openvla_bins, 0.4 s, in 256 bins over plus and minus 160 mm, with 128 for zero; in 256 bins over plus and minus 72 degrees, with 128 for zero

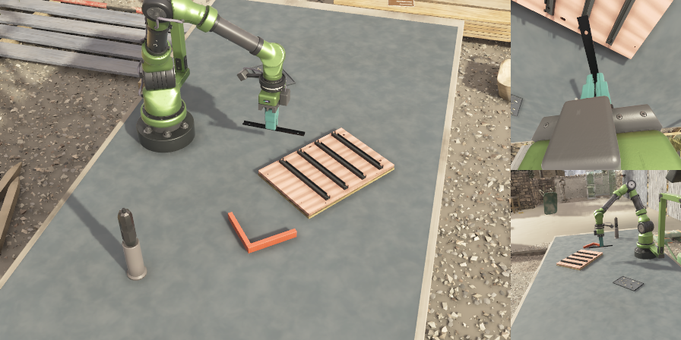R 45 -129 1787, 0 74 67, -31 64 -71, 7. Camera 1203, -2 -75 -66

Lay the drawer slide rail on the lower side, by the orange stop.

140 187 88 128 155 152 1
